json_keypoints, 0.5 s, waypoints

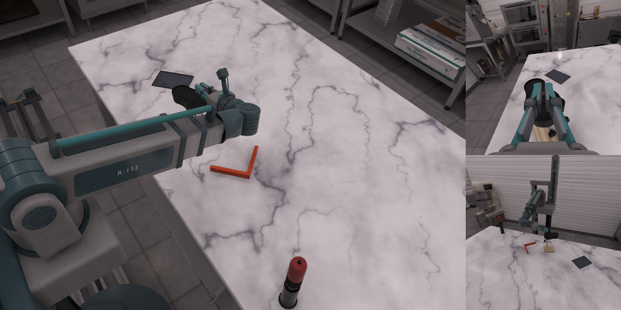R 567 251 228, -3 98 -19, 100 1 -9, 6. Base. Camera 136 -548 972, 37 54 -76, 82 -57 0
{"arm": {"points": [570.6, 133.7, 251.3, 553.9, 251.2, 229.5, 579.7, 251.6, 227.2]}, "base": [0.0, 0.0, 0.000]}

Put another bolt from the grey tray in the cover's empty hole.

{"arm": {"points": [557.7, 107.0, 218.4, 549.3, 226.3, 204.1, 569.2, 225.8, 202.4]}, "base": [0.0, 0.6, 0.000]}
